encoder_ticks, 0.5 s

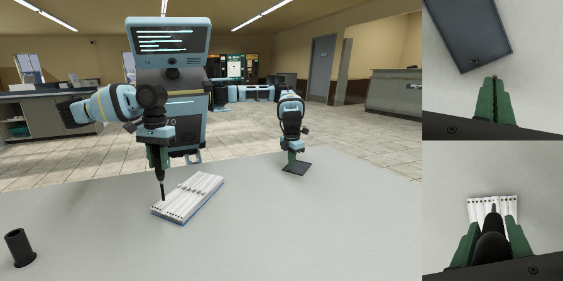R joints 121 23 -80 86 -95 101 98, 566 -107 203, 7 -5 -100, -58 -81 0, 34. L joints 124 77 -108 107 -98 81 121, 443 465 61, -2 10 -99, 100 -1 -2, 2. Torso joints 373. Base. Camera 1173 -84 474, -92 23 -32, 25 97 -4
3421,2306,1136,3023,971,3196,3163,34,3455,2920,819,3264,933,2964,3422,2,373,0,0,2048

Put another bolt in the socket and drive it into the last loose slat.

3426,2306,1138,3023,974,3199,3164,0,3500,2901,770,3317,891,2948,3258,0,371,0,0,2048
